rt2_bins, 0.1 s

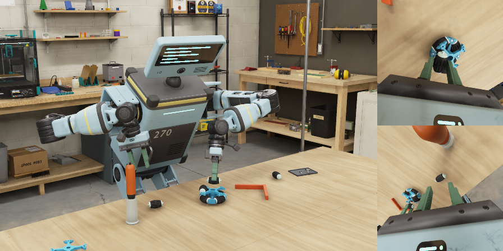R 392 -337 182, 16 15 -97, -67 -71 -22, 39. L 449 -26 81, 22 -27 -94, 69 -63 35, 32. Base. Camera 1825 -1174 707, -78 58 -22, 60 80 -1

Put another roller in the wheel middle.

0 128 128 128 128 128 128 165 129 128 126 128 128 128 255 128 128 128
